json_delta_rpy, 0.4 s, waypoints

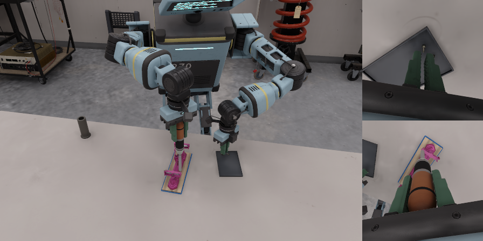R 628 -110 264, 1 1 -100, 46 -89 -1, 30. L 475 99 35, 0 0 -100, -62 78 0, 7. Base. Camera 1341 -170 861, -80 7 -60, 9 100 0

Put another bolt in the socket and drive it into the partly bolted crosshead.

{"right": {"position": {"x": 0.3, "y": -0.3, "z": -2.8}, "rotation": {"roll": 0.0, "pitch": 0.1, "yaw": 0.0}, "grip": 0.00}, "left": {"position": {"x": 0.1, "y": 1.3, "z": -13.8}, "rotation": {"roll": 0.0, "pitch": 0.0, "yaw": 9.4}, "grip": 0.08}, "base": {"forward": -0.1, "left": -0.1, "turn_left": 0.0}}
